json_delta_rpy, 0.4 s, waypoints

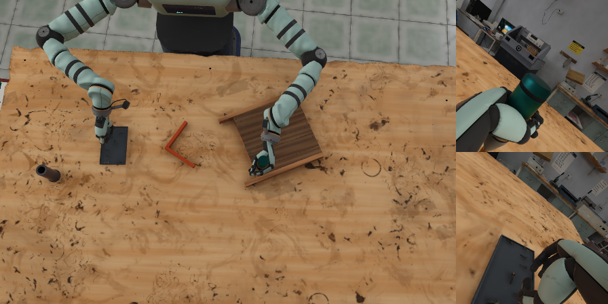R 631 -270 47, 7 8 -99, 94 -34 4, 5, tips 15 26 90, 15 52 91, 6 36 62. L 764 246 168, 61 -78 -15, -77 -62 10, 0, tips 15 -43 99, 20 -44 104, 4 -34 100. Base. Camera 1035 175 1466, -25 -1 -97, -5 100 1

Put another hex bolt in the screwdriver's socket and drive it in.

{"right": {"position": {"x": 0.0, "y": 0.3, "z": -5.7}, "rotation": {"roll": 2.6, "pitch": -0.4, "yaw": -17.6}, "thumb": {"thumb_x": 0.1, "thumb_y": 0.1, "thumb_z": 0.0}, "index": {"index_x": 0.0, "index_y": 0.0, "index_z": -0.1}, "middle": {"middle_x": 0.0, "middle_y": 0.1, "middle_z": -0.3}}, "left": {"position": {"x": 0.7, "y": 0.5, "z": -4.3}, "rotation": {"roll": -0.6, "pitch": 0.1, "yaw": 0.1}, "thumb": {"thumb_x": 9.8, "thumb_y": -17.1, "thumb_z": -10.0}, "index": {"index_x": -4.1, "index_y": 19.1, "index_z": -10.5}, "middle": {"middle_x": 0.0, "middle_y": 1.3, "middle_z": -0.8}}}
